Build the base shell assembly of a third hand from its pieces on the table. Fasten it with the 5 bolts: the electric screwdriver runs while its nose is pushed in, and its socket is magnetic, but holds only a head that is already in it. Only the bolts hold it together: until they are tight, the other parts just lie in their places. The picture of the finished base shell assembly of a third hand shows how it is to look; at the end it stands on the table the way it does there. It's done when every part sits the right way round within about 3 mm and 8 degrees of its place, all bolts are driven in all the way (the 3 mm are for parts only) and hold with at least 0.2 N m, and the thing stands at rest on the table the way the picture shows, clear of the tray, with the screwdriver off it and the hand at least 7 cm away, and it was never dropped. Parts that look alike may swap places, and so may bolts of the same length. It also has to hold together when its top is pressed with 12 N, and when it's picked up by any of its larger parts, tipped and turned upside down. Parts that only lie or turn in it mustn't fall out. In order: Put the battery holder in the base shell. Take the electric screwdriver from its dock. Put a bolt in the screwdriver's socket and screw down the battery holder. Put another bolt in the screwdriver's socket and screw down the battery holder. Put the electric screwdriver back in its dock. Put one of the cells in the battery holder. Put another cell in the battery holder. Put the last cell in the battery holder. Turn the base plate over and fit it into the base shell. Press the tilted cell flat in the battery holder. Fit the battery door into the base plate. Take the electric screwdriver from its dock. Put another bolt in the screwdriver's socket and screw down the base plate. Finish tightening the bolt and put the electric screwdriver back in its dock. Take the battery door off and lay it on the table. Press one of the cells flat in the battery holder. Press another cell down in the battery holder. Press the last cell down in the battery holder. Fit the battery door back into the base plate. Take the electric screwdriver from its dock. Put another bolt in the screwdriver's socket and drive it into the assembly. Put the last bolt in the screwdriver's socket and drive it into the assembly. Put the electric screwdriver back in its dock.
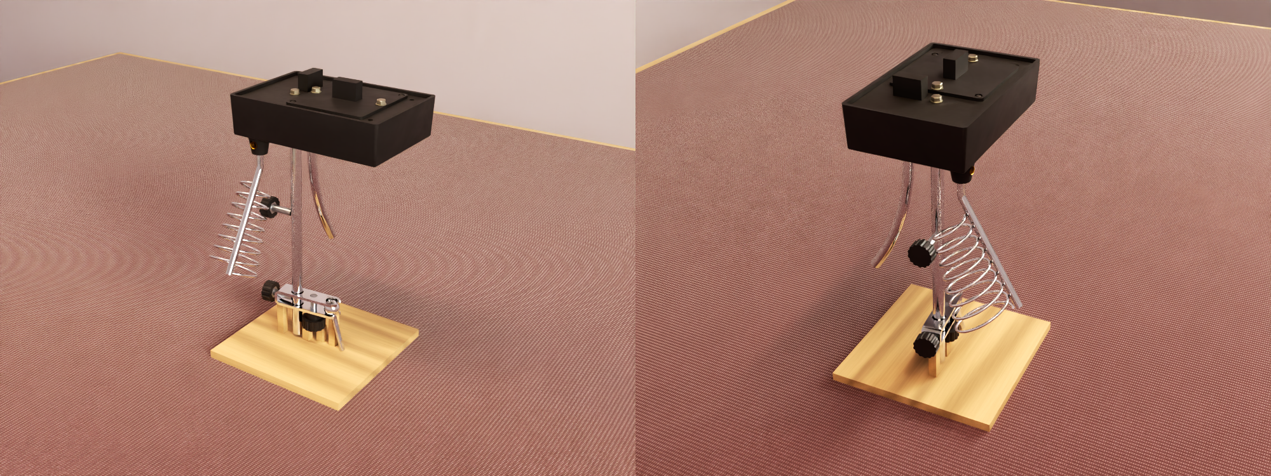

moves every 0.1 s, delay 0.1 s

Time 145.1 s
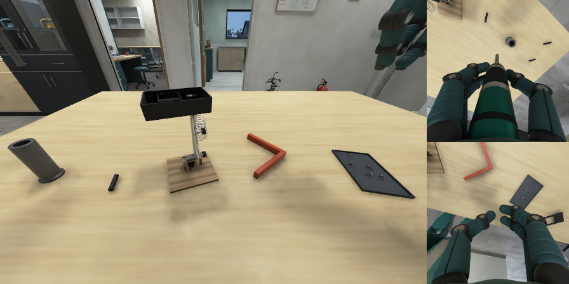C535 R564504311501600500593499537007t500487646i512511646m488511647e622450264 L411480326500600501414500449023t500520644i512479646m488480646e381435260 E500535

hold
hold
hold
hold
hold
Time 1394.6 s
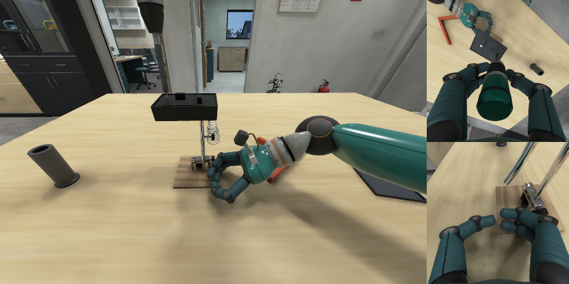C535 R499567306417555500499498600006t500488629i512511631m488511630e598526252 L479483319501600497414499450025t500521645i512479646m488478646e414437284 E500535

hold
hold
hold
hold
hold
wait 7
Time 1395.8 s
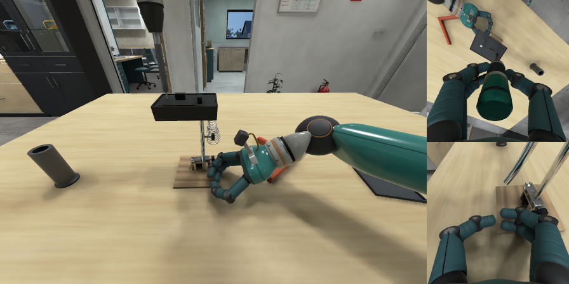C535 R499567306417555500499498600006t500488629i512511631m488511630e598526252 L479482319501600497414499450025t500521645i512479646m488478646e414437284 E500535

hold
hold
hold
hold
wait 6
L500501502
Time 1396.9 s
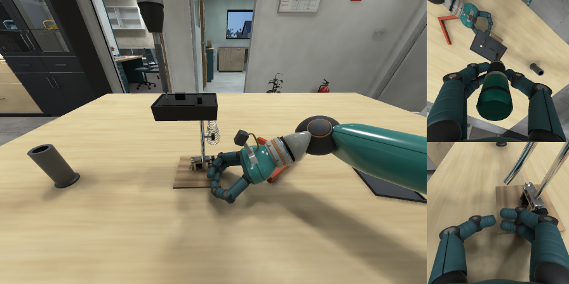C535 R499567306417555500499498600006t500488629i512511631m488511630e598526252 L479482319501600497414499450025t500521645i512479646m488478646e414437284 E500535

L500502502
L499502502
L499502502
L499502502
L499502502
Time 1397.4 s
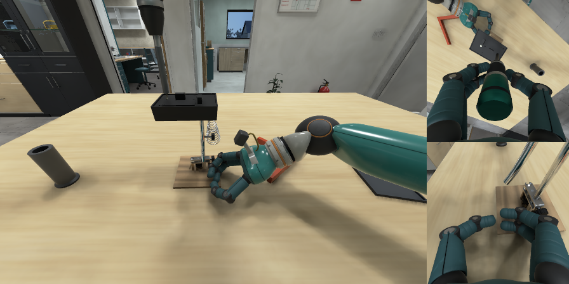C535 R499567306417555500499498600006t500488629i512511631m488511630e598526252 L478483319501600497414499450025t500521645i512479646m488478646e414437284 E500535

L499502502
L500502502
hold
hold
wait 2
Le501519506
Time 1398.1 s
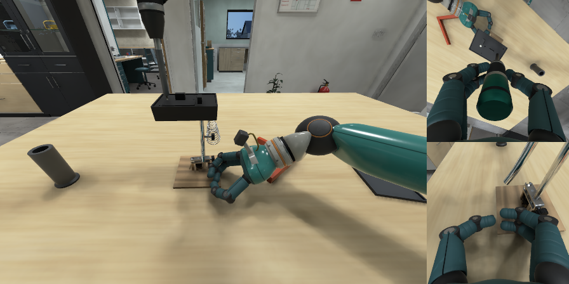C535 R499567306417555500499498600006t500488629i512511631m488511630e598526252 L478484319501600497414499450025t500521645i512479646m488478646e414438284 E500535

hold
hold
hold
hold
Rm500521511
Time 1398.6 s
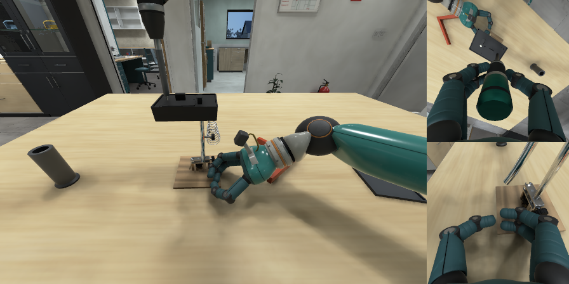C535 R499567306417555500499498600006t500488629i512511631m488511630e598526252 L478484319501600497414499450025t500521645i512479646m488478646e414443286 E500535

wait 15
L499501502
hold
L500502503
L500502503
L500502502
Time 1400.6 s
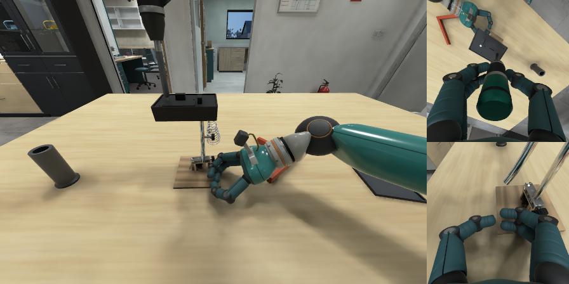C535 R499567306417555500499498600006t500488629i512511631m488511630e598526252 L478485319501600497414499450025t500520645i512479646m488478646e414443286 E500535

L499502502
hold
hold
Lt500478490
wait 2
Le502513504
Li500517494
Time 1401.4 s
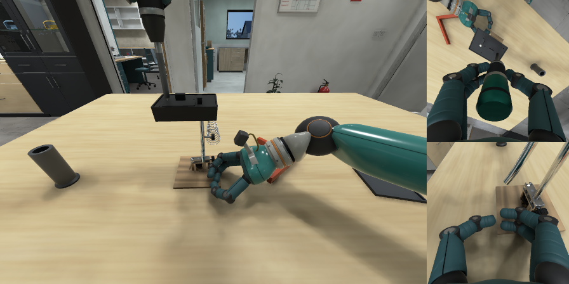C535 R499567306417555500499498600006t500488629i512511631m488511630e598526252 L478485319501600497414499450025t500520645i512479646m488478646e414444286 E500535

hold
Lm500518494
Lt500478490
hold
hold
hold
hold
hold
hold
hold
hold
hold
hold
hold
hold
hold
hold
hold
hold
hold
hold
hold
hold
hold
hold
hold
Rm500520511
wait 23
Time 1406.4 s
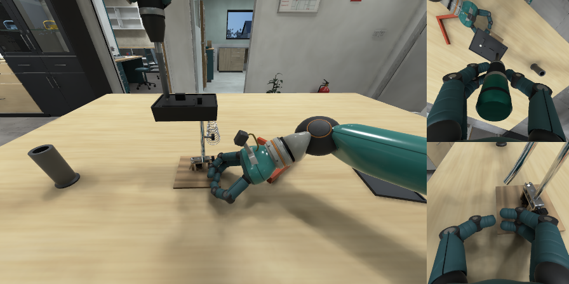C535 R499567306417555500499498600006t500488629i512511631m488511630e598526252 L478485319501600497414499450025t500520644i512479646m488478646e414447287 E500535

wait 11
Lt500476489i500519493m500520493
Lt500475488i500520492m500521492
hold
hold
hold
hold
hold
hold
hold
hold
hold
hold
L500503502
L500504502e499496499
L500505501t500475488
L500506502e499495499
L500506503
L498506502
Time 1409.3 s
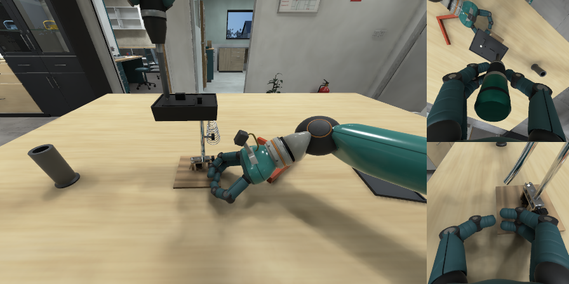C535 R499567306416555500499498600006t500488629i512511631m488511630e598526252 L479486319501600497414500450024t500520644i512479646m488478646e414445286 E500535

hold
R501513500 Li500520493m500520493
hold
hold
hold
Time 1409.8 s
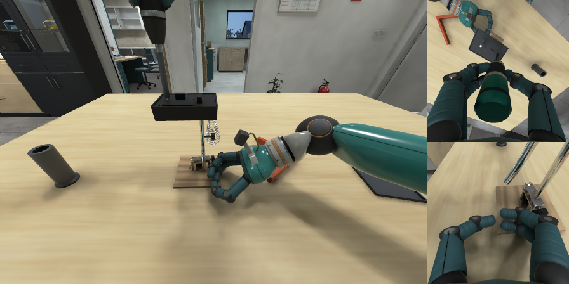C535 R499567306416555500499498600007t500488629i512511631m488511630e598526252 L479486319501600497414500450021t500518644i512480645m488480645e414444286 E500535

hold
hold
hold
hold
hold
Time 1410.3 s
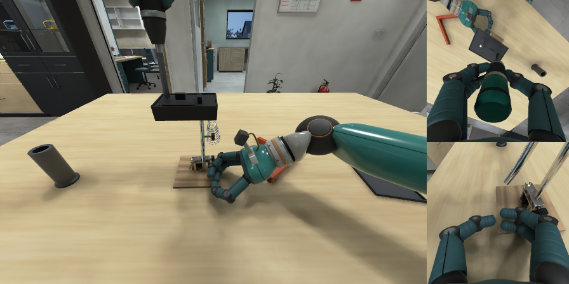C535 R499567306416555500499498600007t500488629i512511631m488511631e598526252 L479486319501600497414500450021t500518644i512480645m488480645e414444286 E500535

hold
hold
L499503502t500477490
L500501502
L500500502i500520492
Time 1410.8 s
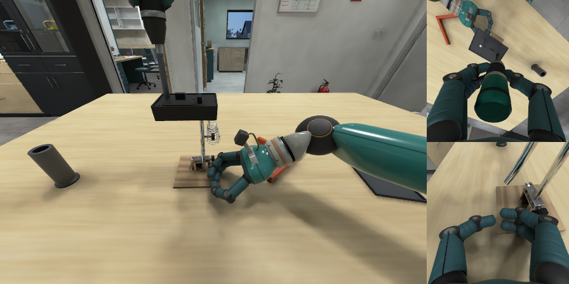C535 R499567306416555500499498600007t500488629i512511631m488511631e598526252 L478486319501600497414500450021t500518644i512480646m488480645e414444286 E500535

Lt500477489
L499501502
hold
hold
hold
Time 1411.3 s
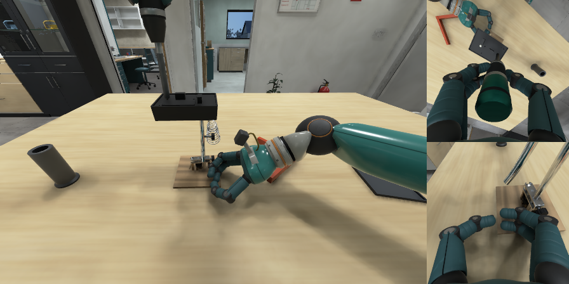C535 R499567306416555500499498600007t500488629i512511631m488511631e598526252 L479486319501600497414499450021t500518644i512480646m488480645e414444286 E500535

hold
hold
Rm500519511
hold
L500502502
L500503502
L499504502
L499505502
L499506502
L500506502
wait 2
